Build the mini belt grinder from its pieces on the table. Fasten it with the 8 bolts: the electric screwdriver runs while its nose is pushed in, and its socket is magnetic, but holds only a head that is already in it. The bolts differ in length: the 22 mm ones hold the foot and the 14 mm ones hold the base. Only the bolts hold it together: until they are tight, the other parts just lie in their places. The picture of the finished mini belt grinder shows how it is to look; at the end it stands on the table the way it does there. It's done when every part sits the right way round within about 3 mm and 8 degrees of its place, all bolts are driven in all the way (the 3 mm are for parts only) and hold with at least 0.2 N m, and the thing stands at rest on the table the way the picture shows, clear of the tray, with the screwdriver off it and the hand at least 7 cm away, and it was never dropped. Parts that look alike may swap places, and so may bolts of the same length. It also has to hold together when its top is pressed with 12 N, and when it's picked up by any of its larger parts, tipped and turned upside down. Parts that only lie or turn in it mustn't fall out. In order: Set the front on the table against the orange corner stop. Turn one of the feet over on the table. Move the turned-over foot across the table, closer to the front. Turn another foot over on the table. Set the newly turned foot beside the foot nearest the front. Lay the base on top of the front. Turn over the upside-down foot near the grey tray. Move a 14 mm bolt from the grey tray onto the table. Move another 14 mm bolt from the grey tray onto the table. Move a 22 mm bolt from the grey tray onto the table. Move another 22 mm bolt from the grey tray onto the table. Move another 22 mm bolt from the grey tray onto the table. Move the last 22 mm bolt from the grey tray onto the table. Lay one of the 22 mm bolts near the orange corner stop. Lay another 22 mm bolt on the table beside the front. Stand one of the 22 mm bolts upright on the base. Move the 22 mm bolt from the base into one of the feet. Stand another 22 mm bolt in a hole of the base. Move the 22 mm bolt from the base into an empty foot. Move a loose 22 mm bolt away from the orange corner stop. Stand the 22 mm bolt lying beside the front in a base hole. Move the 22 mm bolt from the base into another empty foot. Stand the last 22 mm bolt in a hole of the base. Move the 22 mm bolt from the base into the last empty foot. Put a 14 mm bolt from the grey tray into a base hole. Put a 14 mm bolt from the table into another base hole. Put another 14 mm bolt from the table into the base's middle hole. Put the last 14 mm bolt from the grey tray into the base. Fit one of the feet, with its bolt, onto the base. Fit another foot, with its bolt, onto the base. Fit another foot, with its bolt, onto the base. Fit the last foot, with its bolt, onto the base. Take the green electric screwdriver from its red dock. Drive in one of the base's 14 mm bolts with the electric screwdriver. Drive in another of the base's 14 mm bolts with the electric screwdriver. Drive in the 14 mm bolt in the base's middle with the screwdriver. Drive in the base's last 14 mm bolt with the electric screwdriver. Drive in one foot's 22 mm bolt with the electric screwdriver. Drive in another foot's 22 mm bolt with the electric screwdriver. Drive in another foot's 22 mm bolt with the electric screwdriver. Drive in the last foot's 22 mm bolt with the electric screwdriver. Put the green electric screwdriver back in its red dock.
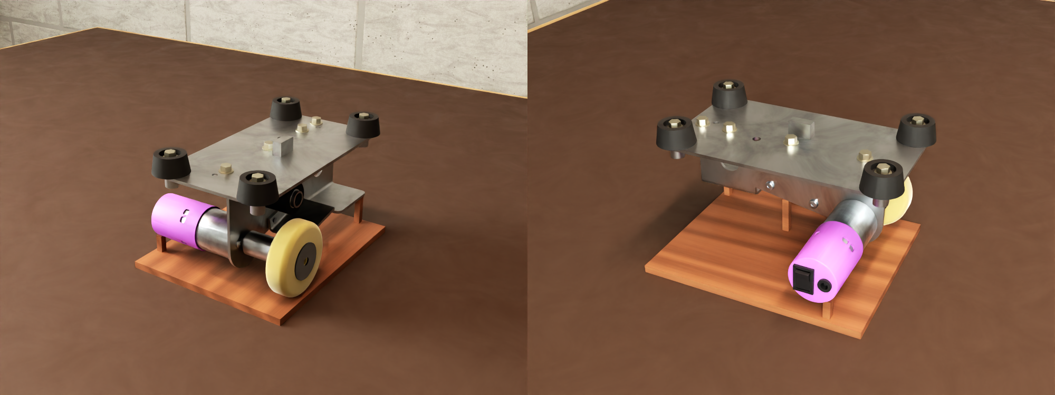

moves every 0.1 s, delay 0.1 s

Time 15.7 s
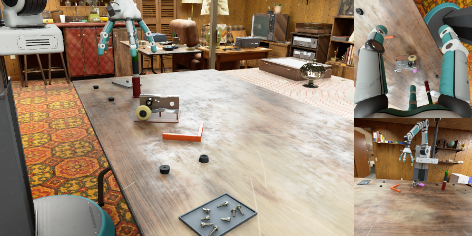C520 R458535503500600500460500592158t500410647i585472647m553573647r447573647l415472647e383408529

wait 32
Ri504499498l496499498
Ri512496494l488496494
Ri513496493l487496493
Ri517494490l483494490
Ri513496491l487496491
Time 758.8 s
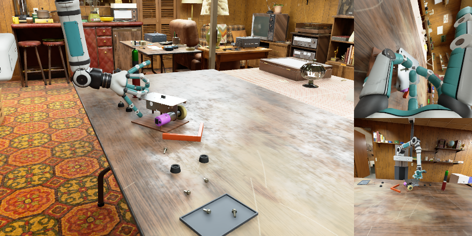C520 R470579547595524521528466410017t500483633i610464631m510513633r490513633l391465633e402466508

hold
hold
Ri501500499
hold
hold
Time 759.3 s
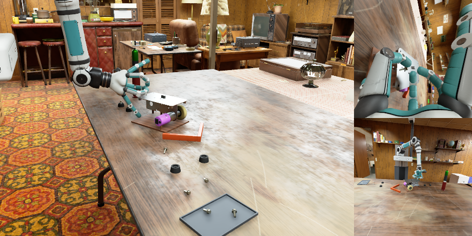C520 R470579547595524521528466410021t500481632i613464629m511514633r489515633l388464629e402466508

hold
Rl500499500
hold
hold
Rl500500501
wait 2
Rl499500500
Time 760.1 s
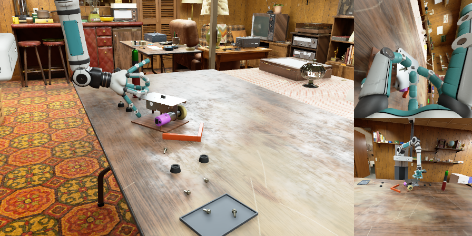C520 R470579547595524521528466410021t500481632i613464629m511514633r489515633l388463629e402466508

hold
hold
hold
hold
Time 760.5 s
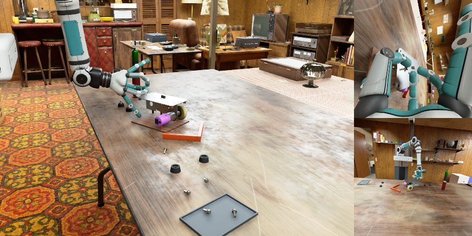C520 R470579547595524521528466410021t500481632i613464629m511514633r489515633l388463630e402466508

hold
Rl500500501
hold
hold
Rl499500499
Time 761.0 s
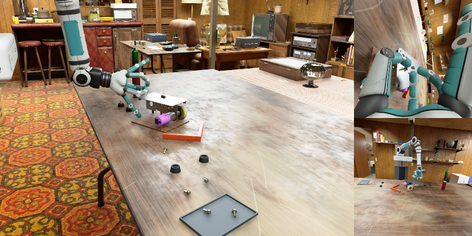C520 R470579547595524521528466410021t500481632i613464629m511514633r489515633l388463630e402466508

hold
hold
hold
hold
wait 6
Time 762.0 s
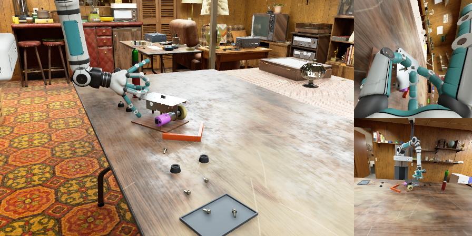C520 R470579547595524521528466410021t500481632i613464629m511514633r489515633l388464629e402466508

hold
hold
hold
R499497499t500498500m502503500r498502500l498499499
R497492498
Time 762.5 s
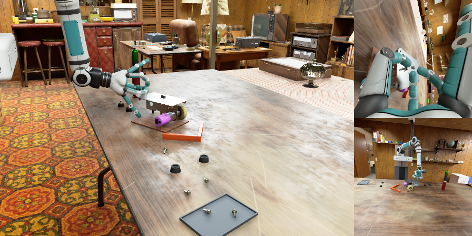C520 R470579547595524521528466410021t500481632i613464629m511514633r489515633l388464629e402466508

R491487497t500498500
R482482495l501501501
R478481495502505502500
R481487497507513505500
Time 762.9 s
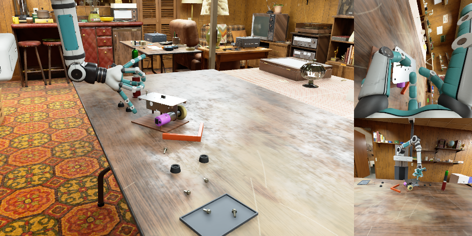C520 R465573546595524521528466410026t500479633i613464629m512517633r488517633l388464630e399461507

R489494500513522509500l498499498
R498499503517529513500
R503501504520533516500
R505502503522534517500l499500499
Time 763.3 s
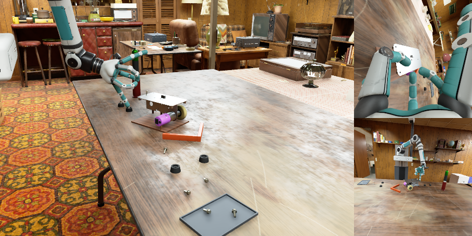C520 R461572546593537494499488401026t500479632i613464629m512517633r487517633l387463629e393456506

R504501503523533518500
R504501503524532518500
R505501502524532518500
R506502501524532518500
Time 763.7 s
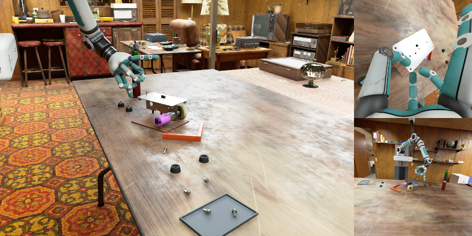C520 R463574547570566471451514414026t500479632i613464629m512517633r487517633l388464630e398454504

R506502501524532518500l498499498
R505502501524532518500
R504502501523532518500
R505502501523532517500l500500499
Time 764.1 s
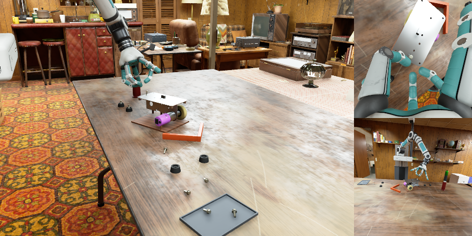C520 R464576548535590474414519453026t500479632i613464629m512517633r487517633l387464629e408450498

R505503500521531516500
R504502499518528514500
R503502499514522511500
R502502499510516507500l498499498
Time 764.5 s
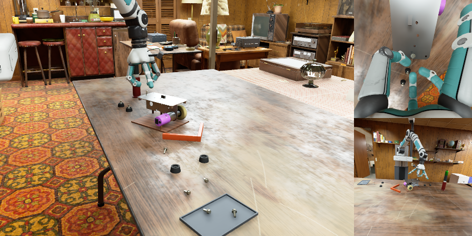C520 R466578549506600493400506498026t500479632i613464629m512517633r487517633l391465633e417448491

R501501498506510504500l498499498
R500500498503504502500
R499499498501501501500l496499496
hold
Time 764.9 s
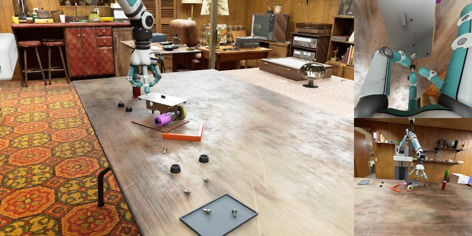C520 R466578550500600500401500511026t500479632i613464629m512517633r487517633l392465633e420448488

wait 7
R500499498
R502502495
R505505492
R505509491
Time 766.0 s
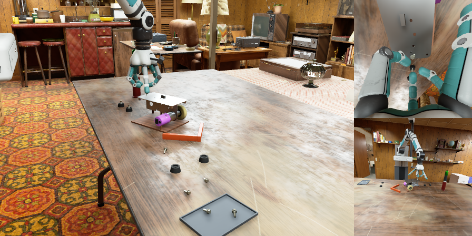C520 R466579549500600500401500511026t500479632i613464629m512517633r487517633l391465633e420448488

R504512492
R503512495
R501509498
R500506499
